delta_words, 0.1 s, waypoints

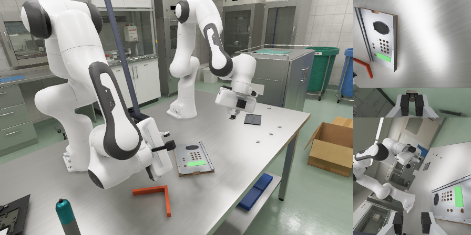R -51 383 666, 69 0 72, 31 90 -29, 25. L 240 408 903, -29 91 -31, 89 37 26, 9. Camera 585, -2 41 91, 100 5 0

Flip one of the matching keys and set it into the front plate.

R right 0 tipleft 1 L left 16 up 50 near 7 tipnear 8 tipleft 9 close 9
